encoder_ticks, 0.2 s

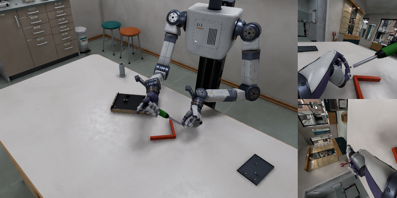R joints 26 1 -19 86 31 -25 121, 715 -11 233, 54 73 41, 73 -17 -66, 0, tips 54 100 78, 23 34 62, 5 30 65, -11 33 71, -28 43 75. L joints 11 17 -43 102 -47 -60 125, 588 88 63, 75 -36 -55, -58 -76 -30, 0, tips 19 -40 106, 20 -53 108, 7 -45 62, -10 -43 56, -22 -42 51. Torso joints 681. Base. Camera 1403 373 856, -69 -41 -59, -51 86 0
2344,2065,1832,3021,2402,1763,3429,0,54,100,78,23,34,62,5,30,65,-11,33,71,-28,43,75,2172,2236,1554,3211,1508,1369,3466,0,19,-40,106,20,-53,108,7,-45,62,-10,-43,56,-22,-42,51,681,0,0,2048

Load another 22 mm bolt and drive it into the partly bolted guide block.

2344,2063,1834,3024,2399,1757,3431,0,54,100,78,22,35,61,5,32,61,-11,34,68,-28,42,74,2167,2212,1581,3224,1572,1339,3457,0,19,-44,104,20,-49,106,7,-45,62,-10,-43,56,-21,-42,51,681,0,0,2048
